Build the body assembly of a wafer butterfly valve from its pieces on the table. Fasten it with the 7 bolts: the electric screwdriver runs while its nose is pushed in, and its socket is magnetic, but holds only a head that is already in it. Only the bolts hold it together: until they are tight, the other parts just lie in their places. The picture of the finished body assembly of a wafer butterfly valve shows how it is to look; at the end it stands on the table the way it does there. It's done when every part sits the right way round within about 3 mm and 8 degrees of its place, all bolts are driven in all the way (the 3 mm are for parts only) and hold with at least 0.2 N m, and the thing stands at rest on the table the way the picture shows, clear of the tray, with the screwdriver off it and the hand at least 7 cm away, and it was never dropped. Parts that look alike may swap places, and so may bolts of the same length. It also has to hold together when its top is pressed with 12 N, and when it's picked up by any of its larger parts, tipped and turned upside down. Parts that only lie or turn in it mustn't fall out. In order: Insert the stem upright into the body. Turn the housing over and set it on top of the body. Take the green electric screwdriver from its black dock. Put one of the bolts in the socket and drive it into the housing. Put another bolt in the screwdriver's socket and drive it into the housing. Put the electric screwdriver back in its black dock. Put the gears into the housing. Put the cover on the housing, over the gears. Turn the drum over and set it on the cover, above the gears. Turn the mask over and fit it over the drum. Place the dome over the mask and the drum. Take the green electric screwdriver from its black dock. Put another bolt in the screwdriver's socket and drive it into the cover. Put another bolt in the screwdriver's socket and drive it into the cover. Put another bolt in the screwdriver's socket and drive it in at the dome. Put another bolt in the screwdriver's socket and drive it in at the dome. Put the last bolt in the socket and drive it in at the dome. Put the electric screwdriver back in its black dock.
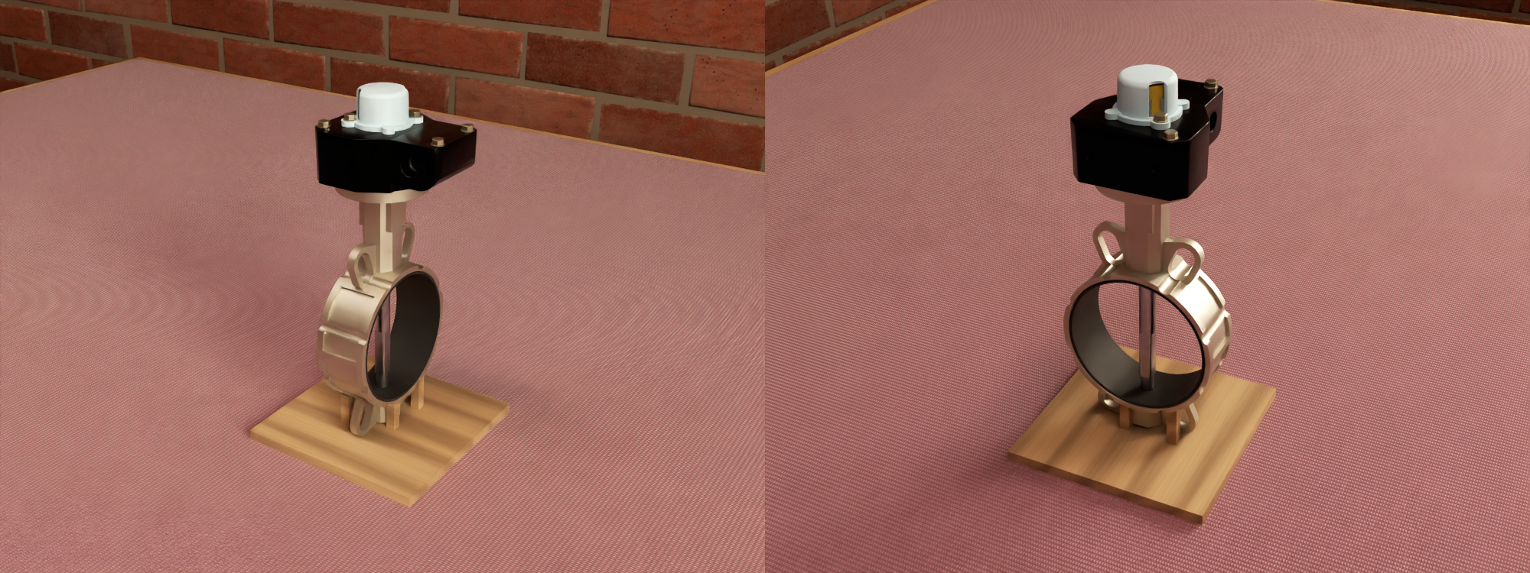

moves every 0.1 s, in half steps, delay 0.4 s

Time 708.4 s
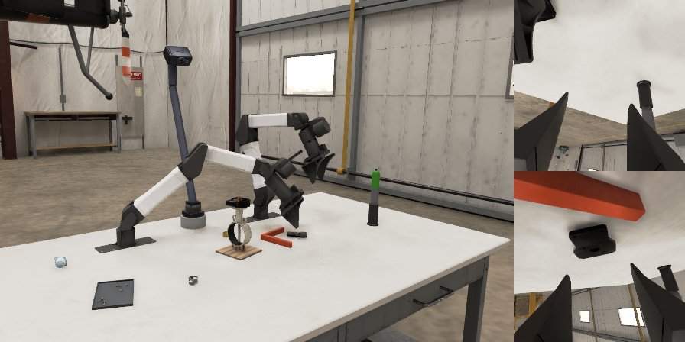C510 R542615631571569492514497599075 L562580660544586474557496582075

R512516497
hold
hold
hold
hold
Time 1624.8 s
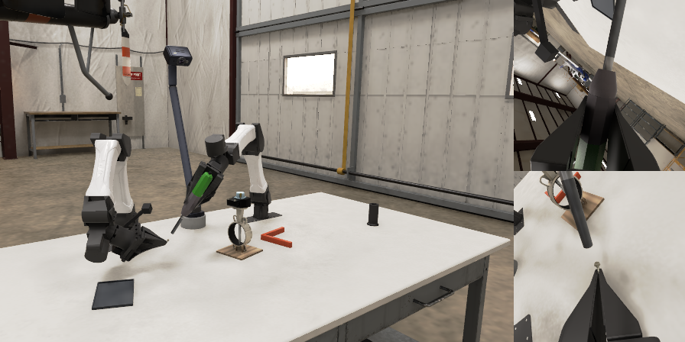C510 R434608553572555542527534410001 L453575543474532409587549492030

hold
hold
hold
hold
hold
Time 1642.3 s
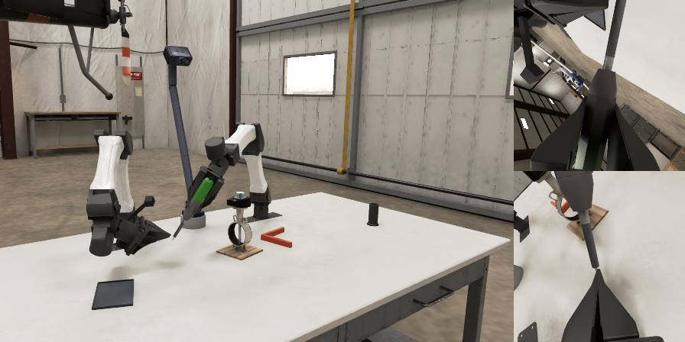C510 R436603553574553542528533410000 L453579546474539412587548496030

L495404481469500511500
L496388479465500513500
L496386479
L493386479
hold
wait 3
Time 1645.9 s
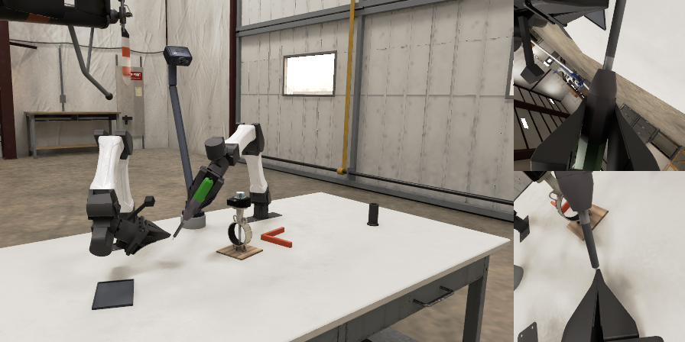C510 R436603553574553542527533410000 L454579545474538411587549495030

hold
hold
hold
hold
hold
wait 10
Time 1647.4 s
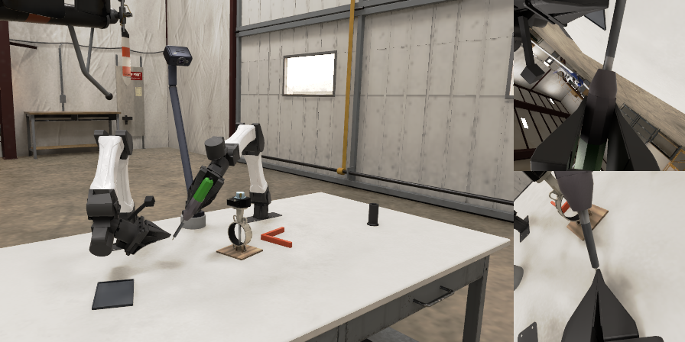C510 R436603553574553542527533410000 L454578545474538411587549495030

hold
hold
hold
hold
hold
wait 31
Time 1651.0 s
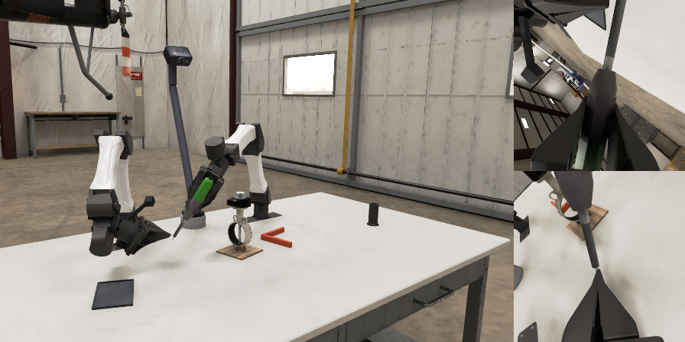C510 R436603553574553542527533410000 L454578545474538411587549495030

hold
hold
hold
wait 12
R497500498500500500500 L494382488467502510500
R492500497502500501500 L499362494465502509500
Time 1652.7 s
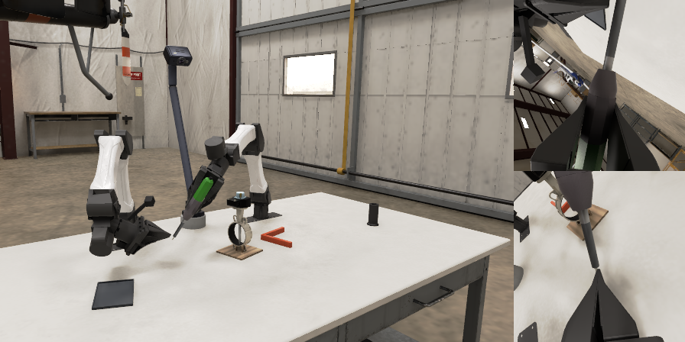C510 R436603553574553542527533410000 L454578545474538411587549495030

R485498493502498501500 L509338505465504506500
R477490490499496502500 L519314515462506501500
R473482486494494501500 L531286532460508496500
R474476485487488497500 L546252548453510492500
R489474489478480493500 L564240565451512488500
R508474493470474487500 L577250580451514482500
R524476496462468483500 L583272595453516476500
R533480500458464480500 L583298608455516470500
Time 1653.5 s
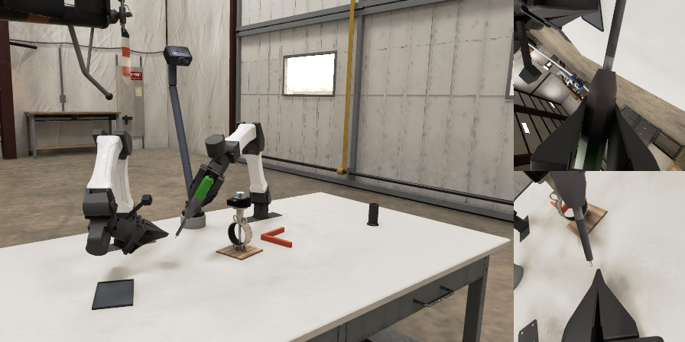C510 R434602551574553541527532409000 L456576547474540412589545494030

R539480505456460478500 L582328617459518465500
R539480505454460477500 L580358625461518462500
R539480502454462474540 L579386630465518457500
R539478502454462474500 L575408632465518457500
R540478504454462472500 L567424626462518458500
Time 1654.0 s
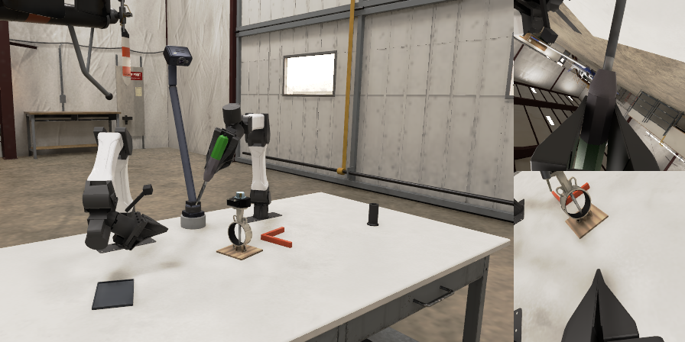C510 R436598550572556541541513410000 L469548560474530408593532484030

R542478505455462470500 L556436614458516460500
R542480505453462469500 L543450592456516466500
R540482504453462469500 L526464564461514472500
R540482504455462467500 L516468535
R540482504455462467500 L505458509466508489500
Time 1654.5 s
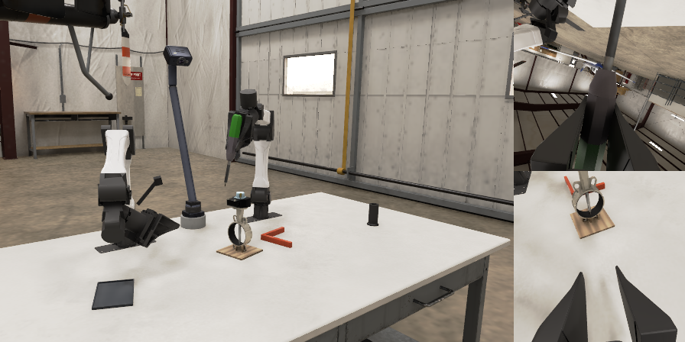C510 R442594552569558544560488421040 L482538582473526407596509475030

R544480506456462466500 L501446496
R544480509456460466500
R544478512456460466500
R544478512457460464500
R543476513457460464500
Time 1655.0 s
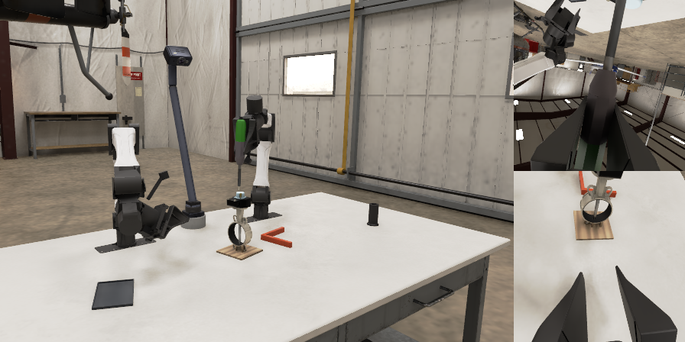C510 R448592555567559545572463441040 L487544593471527408595495469030

R542476515460460464500
R542474515460460464500
R542474515458460462500
R542474518459460461500
R542474518459460461500
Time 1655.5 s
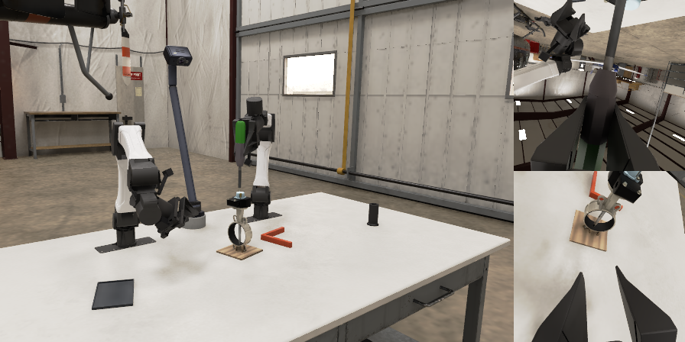C510 R454589558565560547575442469040 L487544592471526408595494469030

R542472520461460459500
R545470520461460459500
R547468521459460458500
R547466524460460457500
R548466527460460457500
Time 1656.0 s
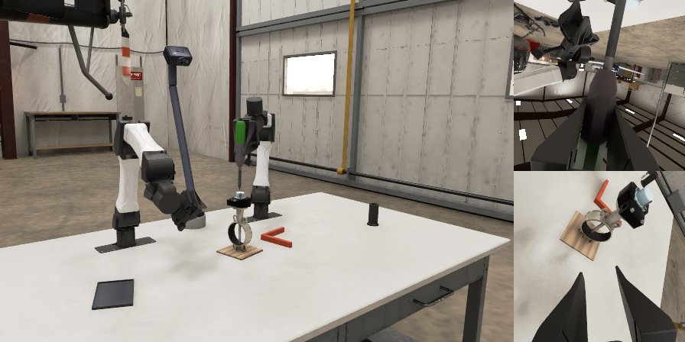C510 R460586562564559549568427498040 L487544592471526408595493469030

R545464527462460455500
R545462527462460455500
R544458529462460455500
R544456529463460453500
R543454533463460453500
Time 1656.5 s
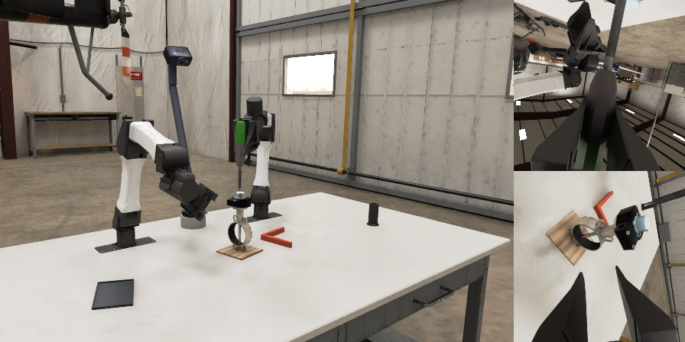C510 R467583567563558552552419526040 L487544592471526408595493469030

R541454532466460453500
R538456532469464455500
R533458526472470461500
R526464518479478468500
R517468511484484475500
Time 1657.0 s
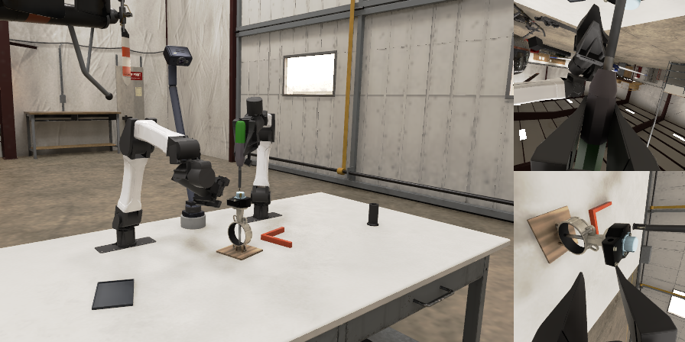C510 R473580572562555555528418550040 L487544592471526408595493469030

R514470505489490479500
hold
hold
hold
hold
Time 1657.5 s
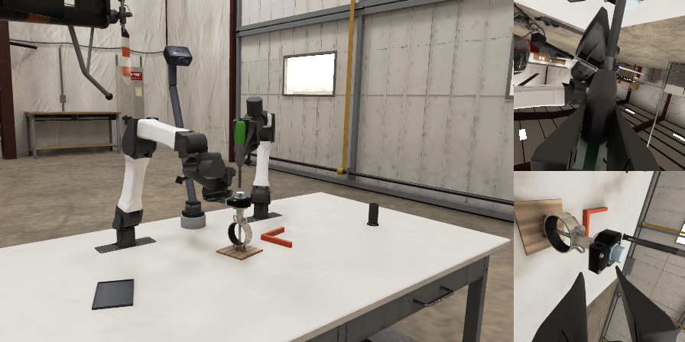C510 R477577576561554558510422562040 L487544592471526408595493469030

hold
hold
hold
hold
hold
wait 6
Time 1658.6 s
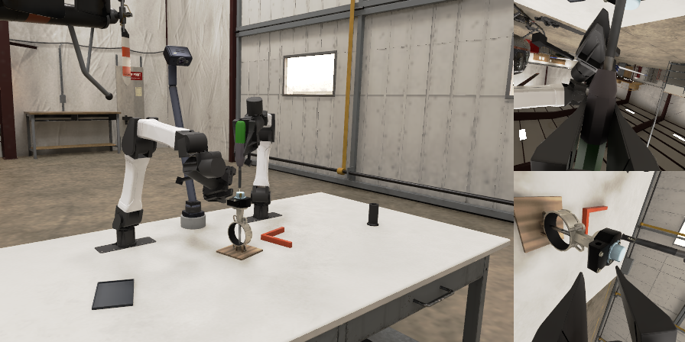C510 R477577576562553558508423563040 L487544592471526408595493469030

hold
R506476505
hold
hold
hold
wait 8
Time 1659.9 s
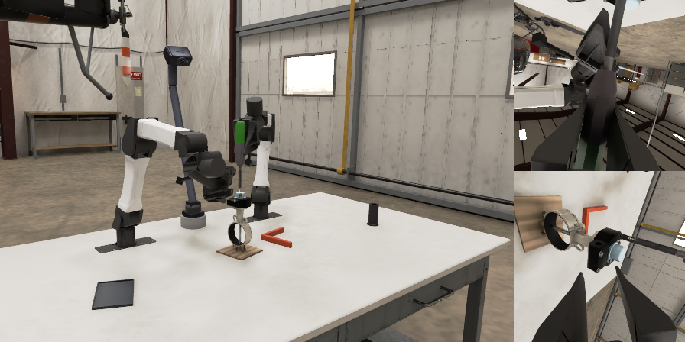C510 R477577576562553558508423563040 L487544592471526408595493469030

hold
hold
hold
hold
hold
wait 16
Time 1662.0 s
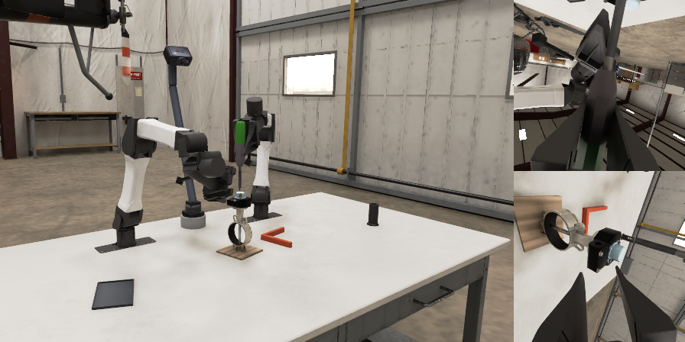C510 R478577576562553558508423563040 L487544592471526408595493469030

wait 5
L500428497470502502500
L500446490476502502500
L502464484483500502500
L502472481486500502500
L502476478488500503500
L502482478489500501500
L502484478489500501500
L498482483
L497480485488500503500
L497480485488502503500
L496476482
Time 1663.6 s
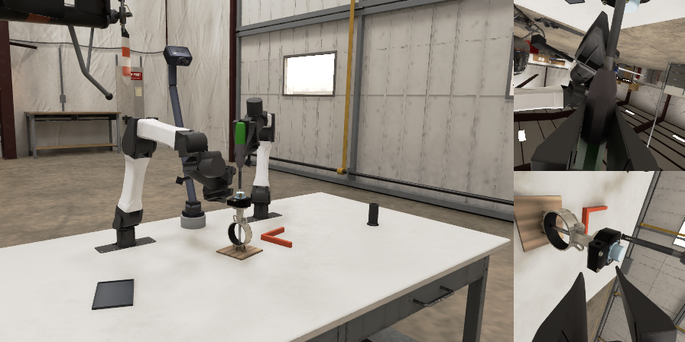C510 R478577576562553558508423563040 L487546591471527408595494469030

L496476482488502503500
hold
hold
hold
hold
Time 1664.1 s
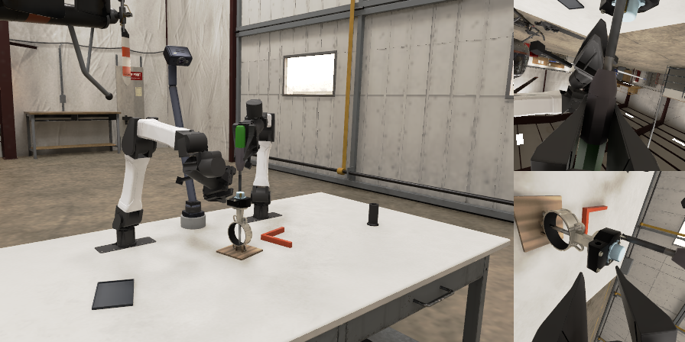C510 R478577576562553558508423563040 L487548591471529409595494469030

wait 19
L497462488483500502500
hold
hold
hold
hold
hold
hold
hold
hold
hold
hold
hold
hold
hold
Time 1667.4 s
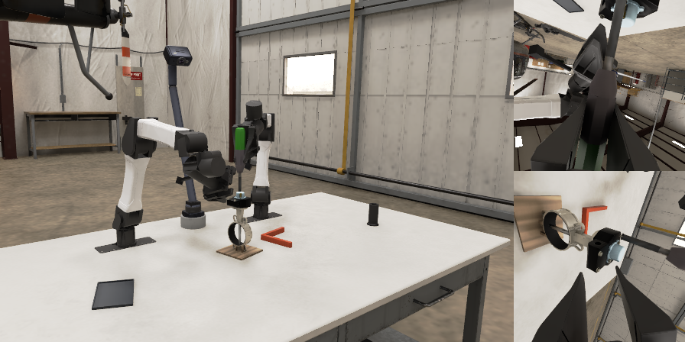C510 R478577576562553558508423563040 L487550590471531409595495468030

hold
hold
hold
hold
hold
hold
L499454489482500504500
L499440492478500503500
L498434493475500503500
hold
hold
L499436492
L499446492479500504500
L499464489483500502500
L498474486486500502500
hold
L498474486
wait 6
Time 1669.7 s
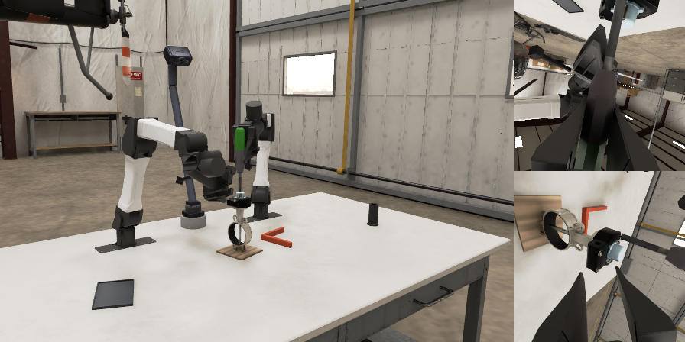C510 R478577576562553558508423563040 L487550590471531409595495468030

hold
hold
hold
hold
hold
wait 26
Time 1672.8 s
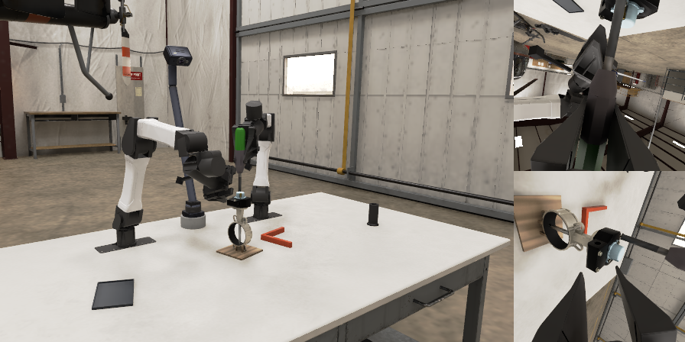C510 R478577576562553558508423563040 L487550590471531409595495468030

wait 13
R505480504496496489460
R499484507495500494500 L498470493
R490492510496504499500 L497468500483502502500
R476488517492510501500 L497486508490502503500
R461480528488518503500 L497514513500502500500
R455476536483528502500 L498542519511502499500
R462476539480538500500 L499572524522502497500
R480482535481546492500 L503600535534502496500
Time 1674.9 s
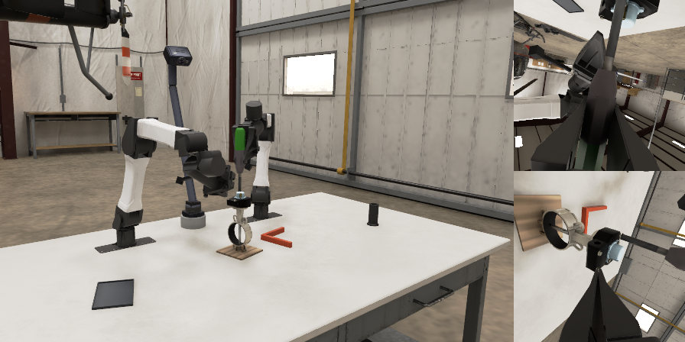C510 R478576576562553557507423563000 L487550590471531409595495468030

R505492526485554486500 L506628545545502494500
R523498516492558481500 L509650557558502494500
R538496507498562476500 L508672567569502493500
R544486502505560468500 L508680572573502491500
R547472501509558462500 L509680570
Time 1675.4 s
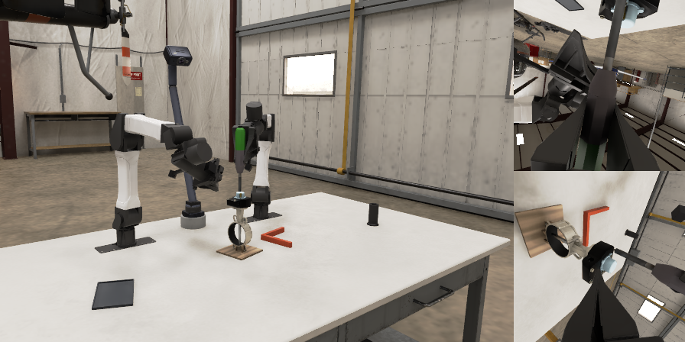C510 R469573583568557547515427567000 L486551591471529409595494468030

R551468499514556455500 L506678571
R558470500518552451500
R567482499522546452500
R574494499526542454500 L507676569572500492500
R571498497524534460500 L506676568
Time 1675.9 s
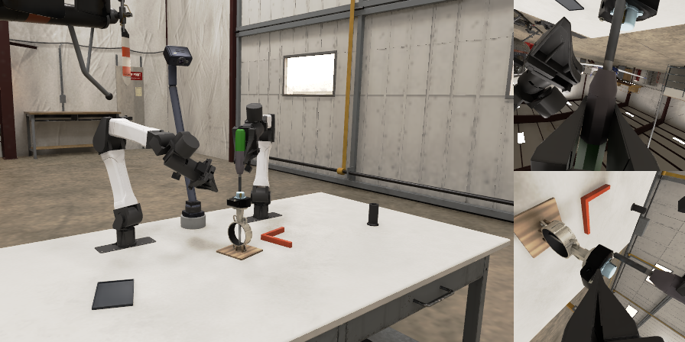C510 R470575589582551525526426562000 L487552591471530409594494468030

R559494495517528465500
R547492491512520471500
R534494489 L507674566
R525496491
L507676566
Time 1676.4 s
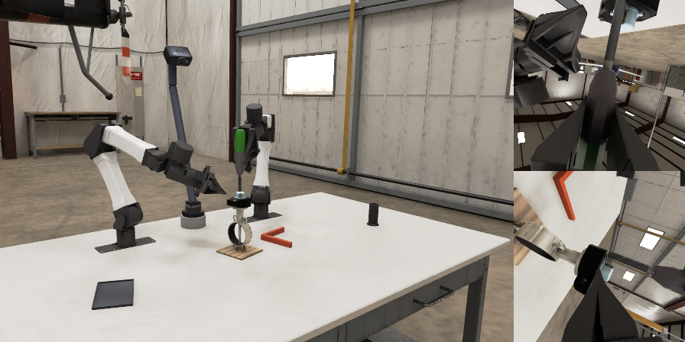C510 R478577592594532511523415548000 L486552592471529409594494468030

R515512494502506497500
R509530492504506505500 L507674566
R503552492505508514500
R495572494506508522500 L508674565
R486594495507508531500 L508676565
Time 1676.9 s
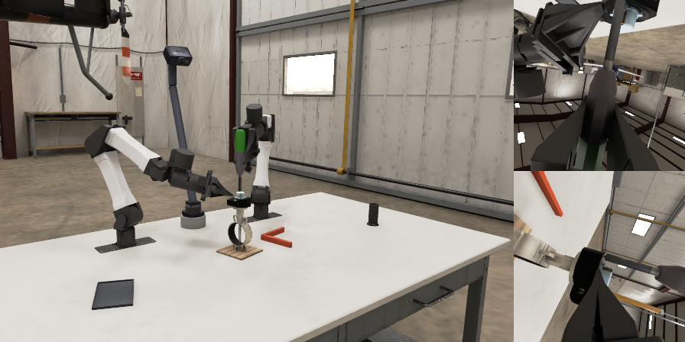C510 R482578592597523506518411542000 L486553592471530409594494468030

R479614494508508539500
R476620494508508542500 L505676565
R476620494
hold
L505676565
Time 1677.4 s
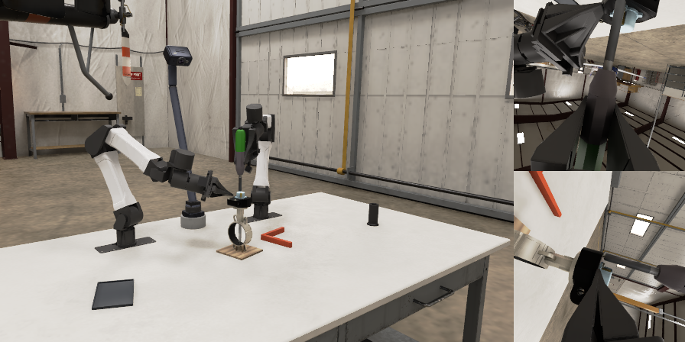C510 R482578592597522507517411542000 L487553592471530409595494468030

L505678565
L506678563
hold
hold
L505678565
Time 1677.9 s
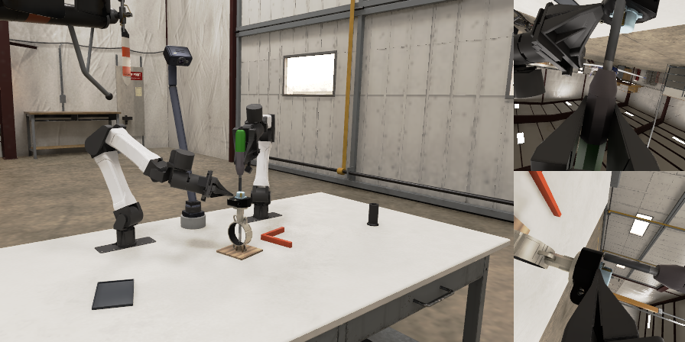C510 R482579592597522507518411542000 L487553592471530409595494468030

hold
hold
L507678566
R477614497509508540500
hold
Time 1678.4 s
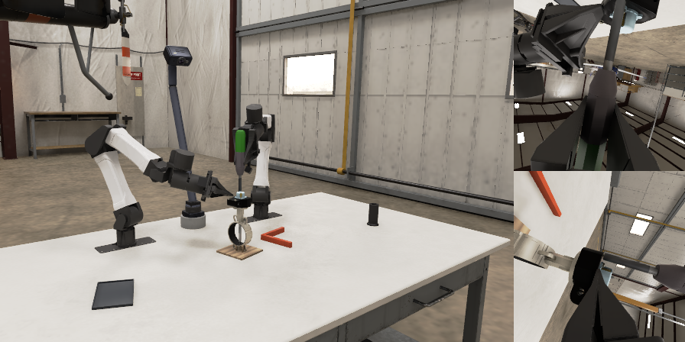C510 R482579592597522507518411542000 L487553592471530409595494468030

hold
hold
hold
hold
hold
